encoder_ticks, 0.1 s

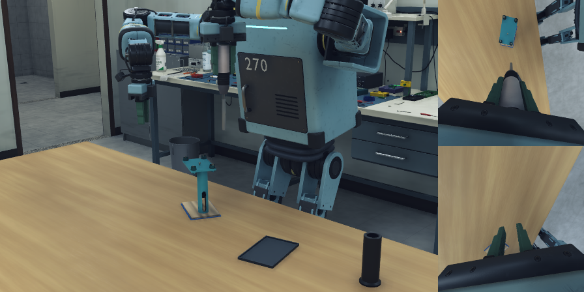R joints 110 62 -113 122 87 -76 -60, 366 -289 233, 0 0 -100, -87 -50 0, 24. L joints 113 31 -82 105 106 -102 137, 397 112 433, 0 0 -100, -87 50 0, 32. Torso joints 511. Base. Camera 1469 1200 650, -67 -69 -27, -72 70 -1
3299,2749,762,3440,3038,1183,1365,24,3337,2396,1117,3244,3254,891,3609,32,511,0,0,2048

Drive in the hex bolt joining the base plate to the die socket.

3299,2749,762,3441,3038,1183,1365,24,3325,2310,1109,3209,3236,914,3654,0,511,0,0,2048
